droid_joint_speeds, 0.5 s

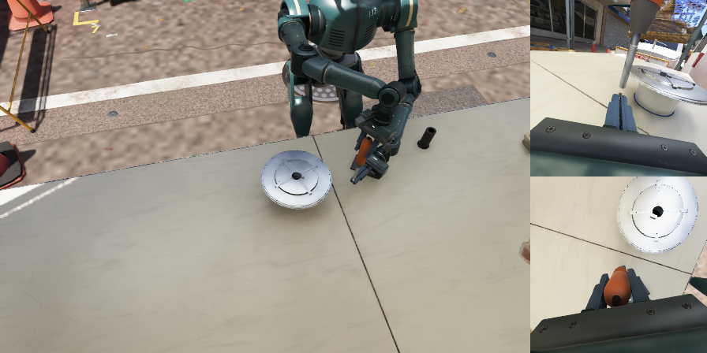R joints 102 10 -94 51 -95 99 -82, 618 -133 1022, 13 -22 -97, -87 -50 0, 32. L joints 41 3 -49 58 -65 23 -85, 610 -120 838, 49 -86 -11, -87 -50 0, 2. Torso joints 347. Base. Camera 1240 -597 1914, -55 13 -83, 22 97 0

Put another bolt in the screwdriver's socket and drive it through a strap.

[0.00, 0.00, 0.00, 0.00, 0.00, 0.00, 0.00, 1.00, 0.05, 0.05, -0.07, 0.07, -0.03, -0.05, 0.14, 1.00, 0.000, 0.000, 0.000, 0.000]
